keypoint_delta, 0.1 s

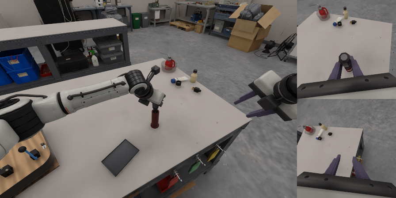R 355 342 345, 7 85 53, 56 41 -72, 50. L 42 434 475, 32 80 51, 85 1 -53, 31. Base. Camera 598, 0 66 76, 100 0 0

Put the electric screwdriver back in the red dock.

R500500500 L500512499492500505508500495 B500500500
